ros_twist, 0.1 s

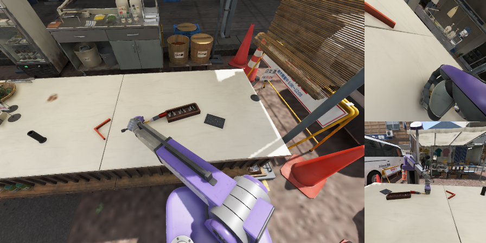R 662 437 756, 9 -6 -99, 98 20 8, 0, tips 18 43 103, 20 54 102, 7 33 75, -8 29 67, -17 30 60. Base. Head -5 54. Camera 29 166 1653, 58 -5 -81, -9 -100 0

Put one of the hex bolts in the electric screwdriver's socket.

twist: {linear: {x: 0.000, y: 0.000, z: 0.000}, angular: {x: 0.00, y: 0.00, z: 0.00}}
gripper: {position: 0.000}
thumb: {thumb_x: 0.000, thumb_y: 0.000, thumb_z: 0.000}
index: {index_x: 0.000, index_y: 0.000, index_z: 0.000}
middle: {middle_x: 0.000, middle_y: 0.000, middle_z: 0.000}
ring: {ring_x: 0.000, ring_y: 0.000, ring_z: 0.000}
little: {little_x: 0.000, little_y: 0.000, little_z: 0.000}
cmd_vel: {linear: {x: 0.000, y: 0.000}, angular: {z: 0.00}}
head: {pan: 0.00, tilt: 0.00}
